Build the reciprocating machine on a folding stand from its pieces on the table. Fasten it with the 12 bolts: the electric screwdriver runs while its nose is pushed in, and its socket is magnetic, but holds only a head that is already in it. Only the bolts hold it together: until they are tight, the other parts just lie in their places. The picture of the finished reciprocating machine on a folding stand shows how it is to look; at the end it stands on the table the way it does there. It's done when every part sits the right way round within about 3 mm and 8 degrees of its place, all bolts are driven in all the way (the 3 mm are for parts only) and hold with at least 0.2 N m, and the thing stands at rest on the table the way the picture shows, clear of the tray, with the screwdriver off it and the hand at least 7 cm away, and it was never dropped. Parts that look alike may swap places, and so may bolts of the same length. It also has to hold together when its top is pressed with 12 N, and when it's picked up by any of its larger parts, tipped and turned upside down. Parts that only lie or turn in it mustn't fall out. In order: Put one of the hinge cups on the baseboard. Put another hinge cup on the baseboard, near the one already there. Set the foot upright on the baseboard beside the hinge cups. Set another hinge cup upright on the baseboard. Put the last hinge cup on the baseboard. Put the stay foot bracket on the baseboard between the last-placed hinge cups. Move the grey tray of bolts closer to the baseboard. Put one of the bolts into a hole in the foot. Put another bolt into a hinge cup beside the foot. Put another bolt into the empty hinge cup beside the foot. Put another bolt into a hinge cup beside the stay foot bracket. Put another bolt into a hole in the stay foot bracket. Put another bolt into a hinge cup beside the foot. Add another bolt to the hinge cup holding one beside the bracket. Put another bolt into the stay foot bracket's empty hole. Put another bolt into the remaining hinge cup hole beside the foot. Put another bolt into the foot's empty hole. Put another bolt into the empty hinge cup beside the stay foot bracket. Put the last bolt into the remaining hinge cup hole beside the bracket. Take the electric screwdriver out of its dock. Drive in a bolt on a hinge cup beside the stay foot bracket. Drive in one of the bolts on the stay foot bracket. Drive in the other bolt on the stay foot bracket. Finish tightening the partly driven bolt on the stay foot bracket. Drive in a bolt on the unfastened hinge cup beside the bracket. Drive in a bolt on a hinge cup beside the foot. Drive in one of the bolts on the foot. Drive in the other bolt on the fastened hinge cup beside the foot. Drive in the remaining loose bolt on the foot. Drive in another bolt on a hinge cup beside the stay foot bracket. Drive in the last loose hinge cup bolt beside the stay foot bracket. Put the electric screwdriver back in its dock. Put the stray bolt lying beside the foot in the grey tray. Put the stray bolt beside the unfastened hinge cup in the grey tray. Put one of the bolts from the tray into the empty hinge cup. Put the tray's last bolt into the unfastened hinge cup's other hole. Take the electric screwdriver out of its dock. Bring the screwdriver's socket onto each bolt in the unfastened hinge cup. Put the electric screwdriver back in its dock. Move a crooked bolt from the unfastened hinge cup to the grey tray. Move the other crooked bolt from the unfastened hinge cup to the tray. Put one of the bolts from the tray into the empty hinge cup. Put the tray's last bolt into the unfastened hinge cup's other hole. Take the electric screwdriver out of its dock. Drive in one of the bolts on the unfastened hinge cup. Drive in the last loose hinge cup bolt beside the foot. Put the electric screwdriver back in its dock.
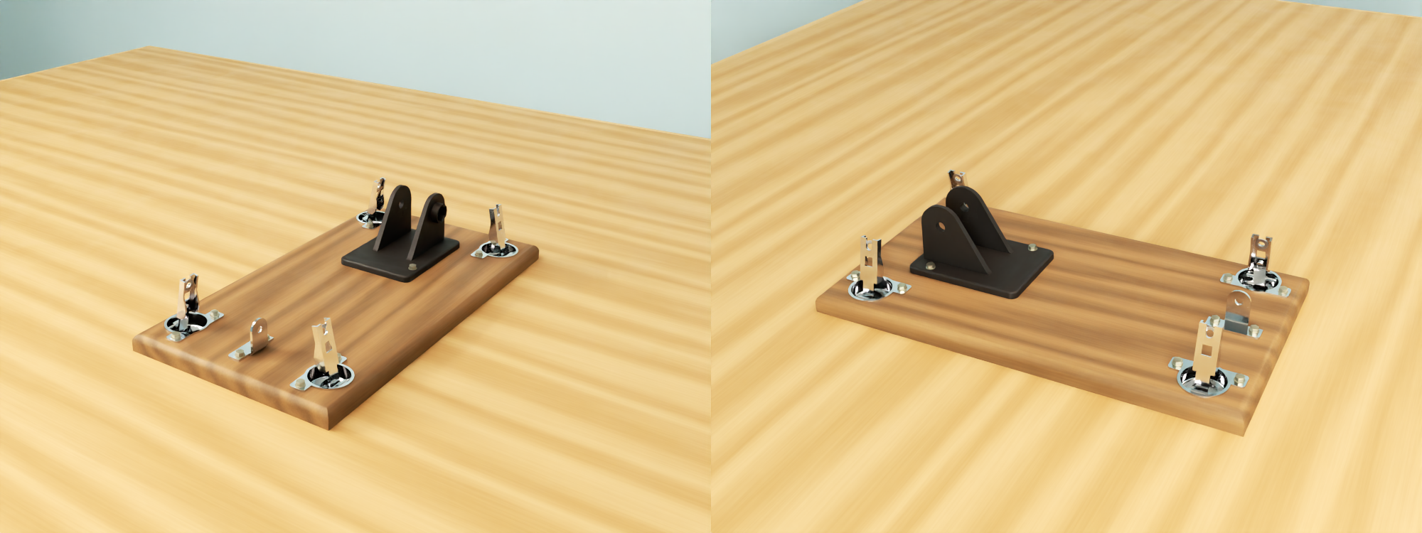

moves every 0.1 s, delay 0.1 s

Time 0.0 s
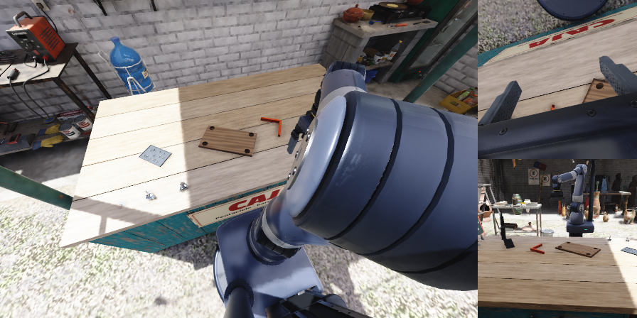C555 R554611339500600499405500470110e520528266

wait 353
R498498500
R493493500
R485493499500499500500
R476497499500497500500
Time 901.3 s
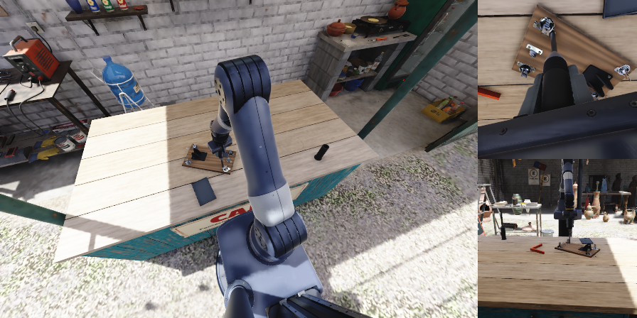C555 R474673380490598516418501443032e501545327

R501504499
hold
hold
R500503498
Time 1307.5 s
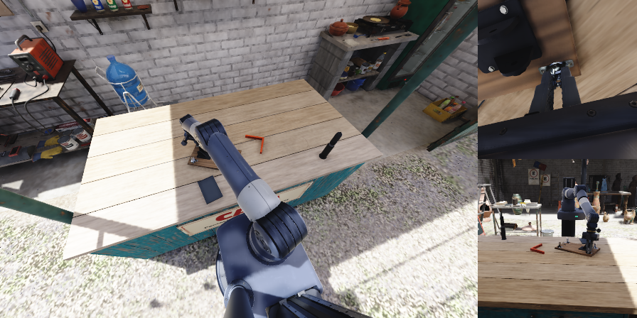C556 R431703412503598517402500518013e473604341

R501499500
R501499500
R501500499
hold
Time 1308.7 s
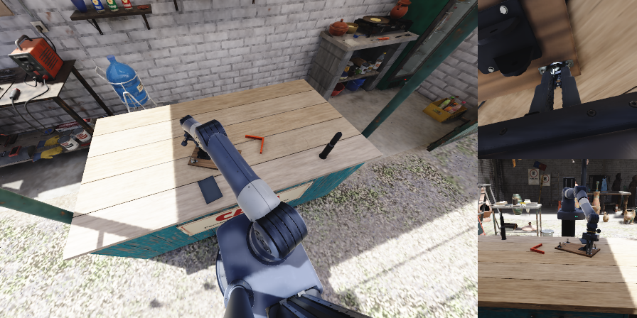C556 R431704412503598517402500518013e473605342

hold
hold
hold
hold
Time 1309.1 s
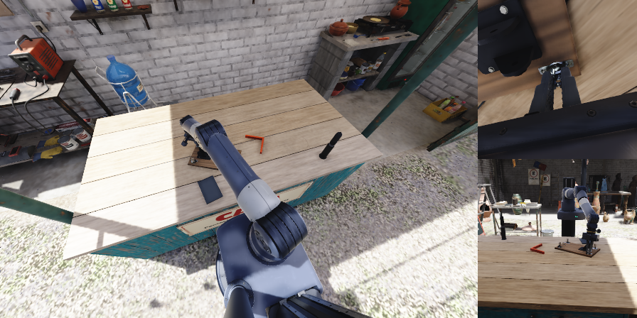C556 R431704412503598517402500518013e473605342

hold
hold
hold
hold
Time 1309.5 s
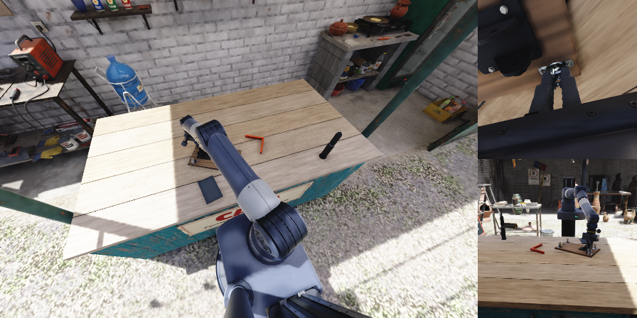C556 R431704412503598517402500518013e473605342

hold
hold
hold
hold
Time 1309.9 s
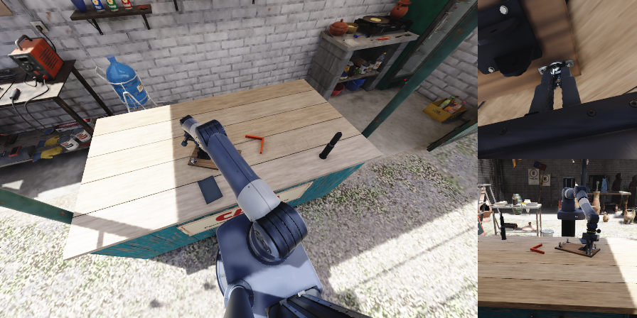C556 R431704412503598517402500518013e473605342

hold
hold
hold
hold
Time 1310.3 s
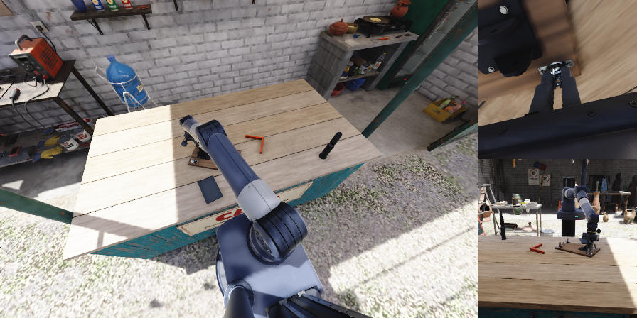C556 R431704412503598517402500518013e473605341

hold
hold
hold
hold
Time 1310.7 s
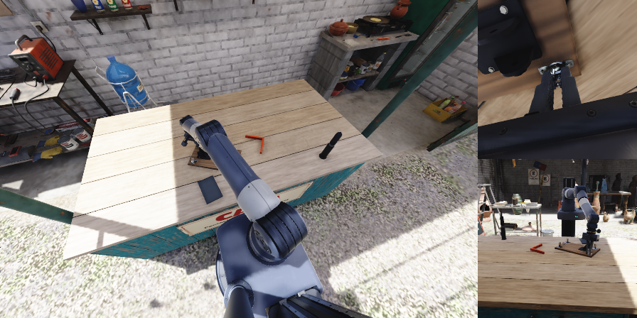C556 R431704412503598517402500518013e473605341

hold
hold
hold
hold
